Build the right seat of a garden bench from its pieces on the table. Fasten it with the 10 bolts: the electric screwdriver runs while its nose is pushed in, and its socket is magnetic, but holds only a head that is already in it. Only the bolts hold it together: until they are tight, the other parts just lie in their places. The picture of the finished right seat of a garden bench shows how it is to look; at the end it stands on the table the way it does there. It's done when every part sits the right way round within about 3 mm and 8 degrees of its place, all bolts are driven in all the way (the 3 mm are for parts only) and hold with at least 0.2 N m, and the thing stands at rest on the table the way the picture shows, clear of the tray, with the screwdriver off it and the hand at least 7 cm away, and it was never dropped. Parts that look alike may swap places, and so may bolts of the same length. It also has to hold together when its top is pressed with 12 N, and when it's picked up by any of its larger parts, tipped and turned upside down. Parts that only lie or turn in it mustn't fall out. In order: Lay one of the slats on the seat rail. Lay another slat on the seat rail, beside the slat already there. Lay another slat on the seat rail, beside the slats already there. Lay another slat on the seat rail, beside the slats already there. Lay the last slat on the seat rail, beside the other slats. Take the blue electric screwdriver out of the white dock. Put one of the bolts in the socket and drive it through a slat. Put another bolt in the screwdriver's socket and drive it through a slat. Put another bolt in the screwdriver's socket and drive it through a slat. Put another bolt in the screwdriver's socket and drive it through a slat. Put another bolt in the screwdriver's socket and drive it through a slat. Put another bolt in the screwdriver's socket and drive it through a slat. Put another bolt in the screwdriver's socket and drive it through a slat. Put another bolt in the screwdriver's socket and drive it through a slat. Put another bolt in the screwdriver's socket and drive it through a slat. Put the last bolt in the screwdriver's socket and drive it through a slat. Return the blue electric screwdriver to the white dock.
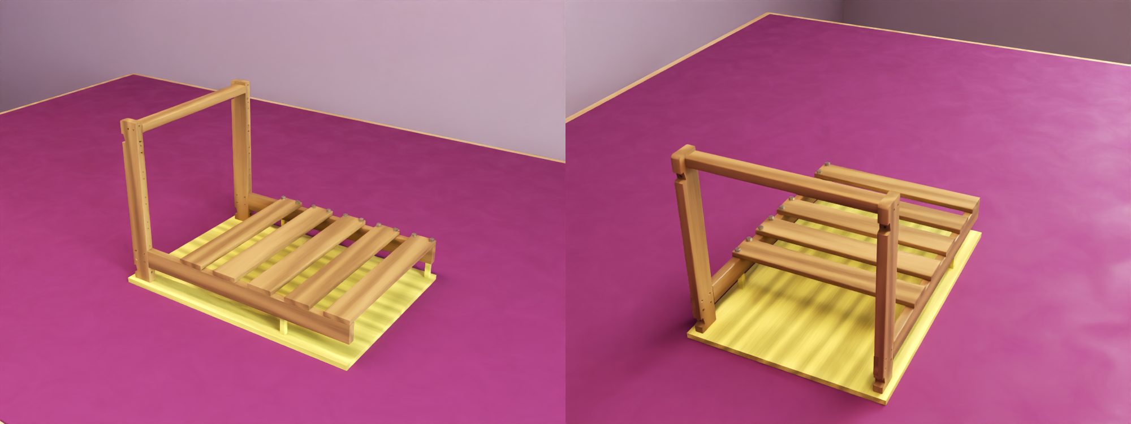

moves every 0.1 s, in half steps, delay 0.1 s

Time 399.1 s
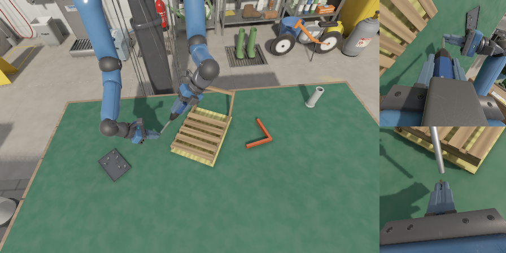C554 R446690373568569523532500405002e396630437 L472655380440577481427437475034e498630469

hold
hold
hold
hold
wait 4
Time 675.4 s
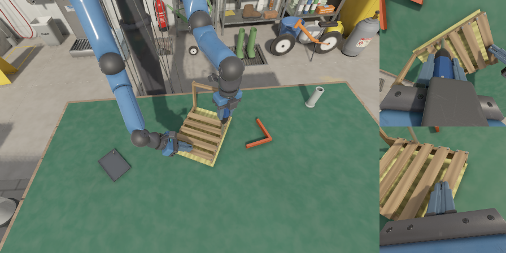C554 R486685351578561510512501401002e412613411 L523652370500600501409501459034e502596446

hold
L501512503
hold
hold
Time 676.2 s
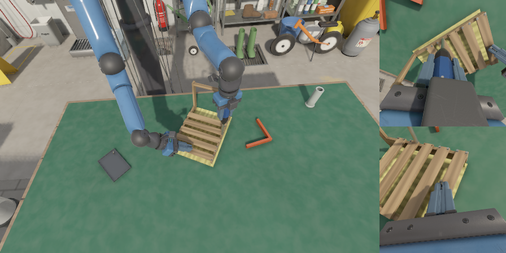C554 R486685351578561510512501401002e412613411 L523652370500600501409501459034e502596446

hold
hold
hold
hold
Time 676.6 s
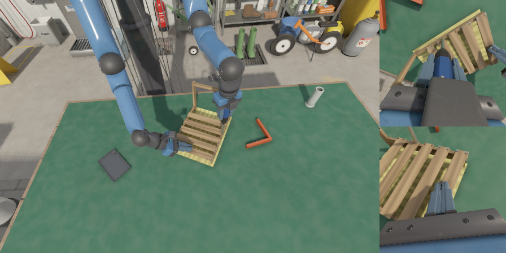C554 R486685351578561510512501401002e412613411 L523652370500600501409501459034e502596446

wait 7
L501504503
L501496503
L501482503
L499470502
L500464500
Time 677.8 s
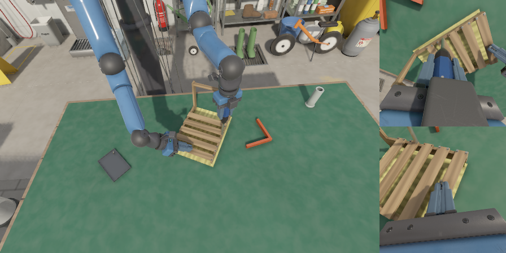C554 R486685351578561510512501401002e411613411 L523651370500600501409500459034e502597447

R499500502 L497474501
R500492500 L493484503
R499482502 L485488505498500503500
R491476506500498500500 L465494511494498510500
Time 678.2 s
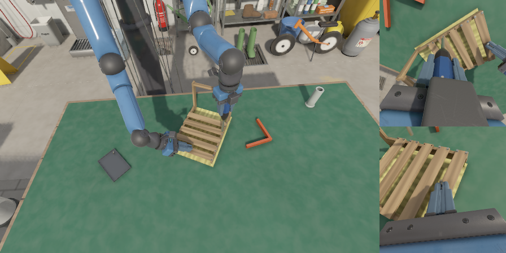C554 R486685351578562510512501401002e411613412 L522645370500600502409501459034e502596446

R477476514499496502500 L441498520490496517500
R455478524498490503500 L417502529484494526500
R434484535498482503500 L403504532481494535500
R418490541499474506500 L396510535479492541500
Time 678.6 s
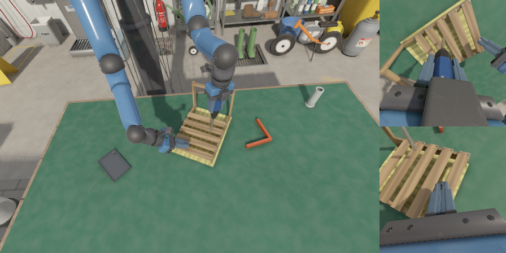C554 R481680354577563512515500401002e407617418 L510645374488599494411486457033e499604454

R411500546498468508500 L396514532479492541500
R410518548499466506500 L396518532479492541500
R414534546500466507500 L399516532480492540500
R422542539500472507500 L411516527485494533500
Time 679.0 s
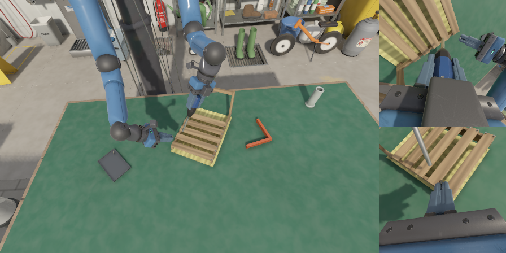C554 R462680363570567526536499407002e401620423 L487649381460589477422454457034e494616470

R435540530500478504500 L426518521490498524500
R453530523501486503500 L453520509494498513500
R473518514500492500500 L475518499
R489510507500496500500 L489510498499500502500
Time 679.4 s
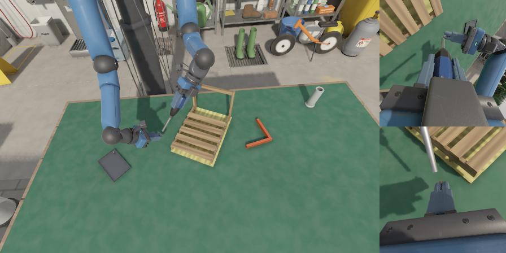C554 R448688370562569537551500414002e398620423 L471653385446578469433437460034e490621481

hold
hold
hold
hold
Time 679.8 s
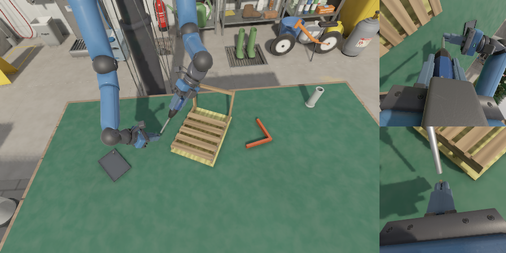C554 R446689371562569538552501415002e398620423 L470655385445578468434437460034e489621482

hold
hold
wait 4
R499498502
hold
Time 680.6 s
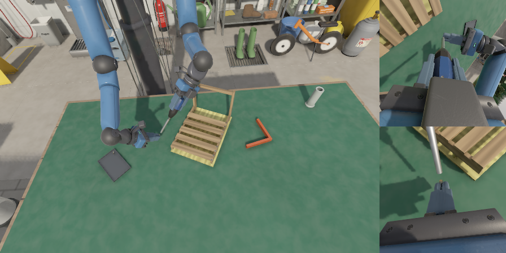C554 R446689371562569538552500415002e398620423 L470655385445578468434437460034e489621482

hold
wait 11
L497498501
L493502500
L489506498
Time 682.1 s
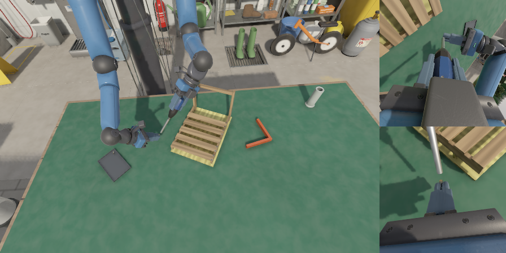C554 R446689371562569538552500415002e398620423 L470655385445578468434437460034e489621482

L489506498
R500498500 L492502498
L496500500
hold
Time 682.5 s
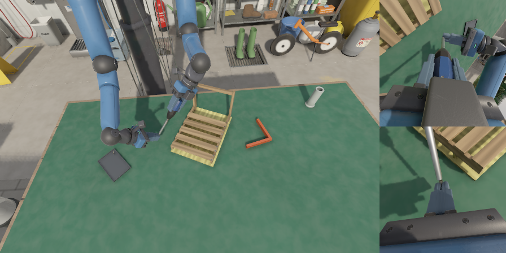C554 R446689371562569538552500415002e398620423 L468656384445578468434437460034e489621482

hold
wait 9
L503498499
hold
L501498498
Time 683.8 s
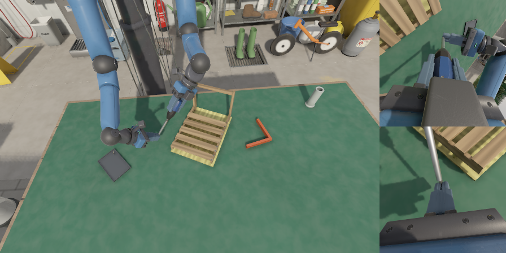C554 R446689371562569538552500415002e398620423 L468657384445578468434437460034e489621482

hold
hold
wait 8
L499498502
L499500502
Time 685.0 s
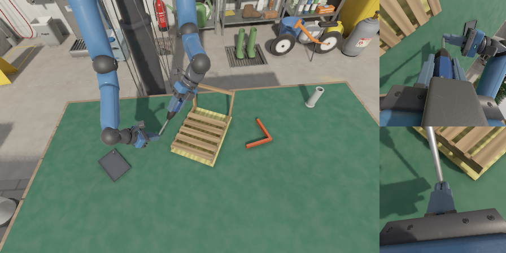C554 R446689371562569538552500415002e398620423 L468657384445578468434437460034e489621481

L498502499
L495506497
L492508498
L490510496
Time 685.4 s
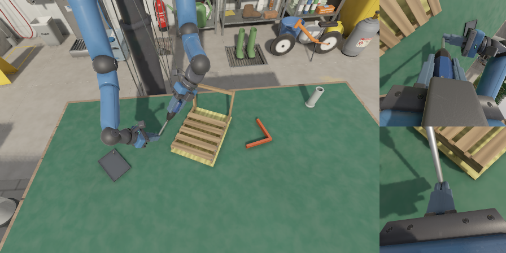C554 R446689371561569538552500415002e398620423 L467658384445578469434437460034e489621481

L492508498
hold
L497502501497500501500
L502494504
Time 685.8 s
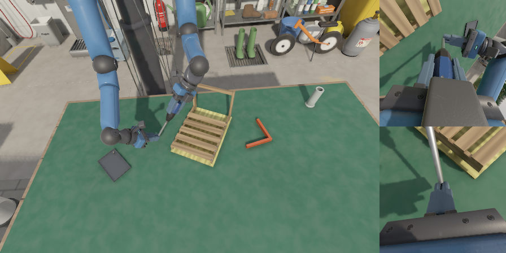C554 R446690371561570538552501415002e398621423 L467658383446578469433437460034e488621481

L505492503
L502494501
hold
hold
hold
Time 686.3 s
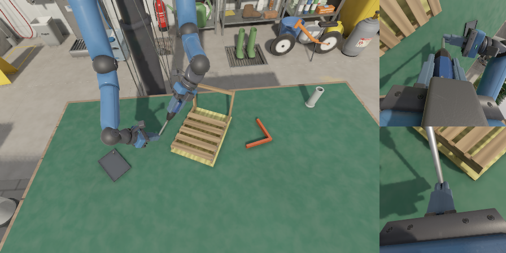C554 R446689371562569538552500415002e398620423 L467658384446578468433437460034e489621482

hold
hold
hold
hold
L500498500499500502500
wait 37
